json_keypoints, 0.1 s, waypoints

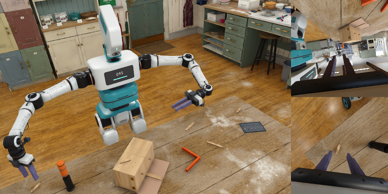R 404 -673 866, 0 0 -100, 72 70 0, 61. L 450 237 996, -1 -98 -18, 100 -1 0, 28. Base. Camera 1438 -400 1854, -77 34 -55, 45 89 -8
{"right": {"points": [403.7, -673.3, 985.6, 374.6, -701.2, 865.5, 432.9, -644.7, 865.7]}, "left": {"points": [450.3, 355.1, 1017.4, 473.6, 236.8, 996.4, 425.7, 237.1, 996.3]}, "base": [0.0, 0.0, 0.000]}

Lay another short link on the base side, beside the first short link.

{"right": {"points": [399.6, -683.2, 941.4, 368.4, -708.9, 821.3, 431.2, -657.5, 821.4]}, "left": {"points": [450.2, 354.4, 1017.6, 473.6, 236.2, 996.2, 425.7, 236.4, 996.4]}}
